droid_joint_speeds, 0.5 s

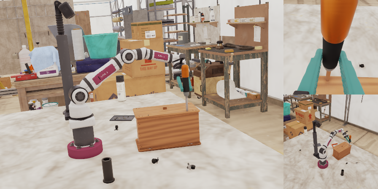R joints -7 53 53 -100 122 -109, 489 -143 285, -17 -88 -45, -98 19 1, 29. Camera -60 -1504 608, 23 95 -22, 96 -25 -8

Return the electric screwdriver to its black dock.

[0.00, -0.01, -0.01, -0.01, 0.02, -0.03, 1.00]
